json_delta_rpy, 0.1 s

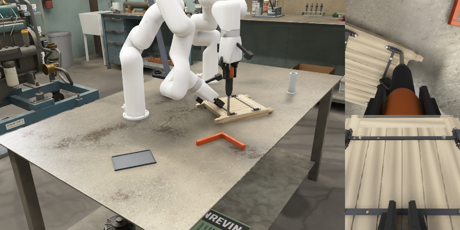R 374 -96 58, 38 65 -66, 86 -51 0, 14. L 457 -149 227, 3 -2 -100, -16 -99 1, 37. Camera 1088 -1303 596, -58 71 -39, 78 62 -3

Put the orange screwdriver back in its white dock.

{"left": {"position": {"x": -0.1, "y": 0.1, "z": 2.4}, "grip": 0.00}}
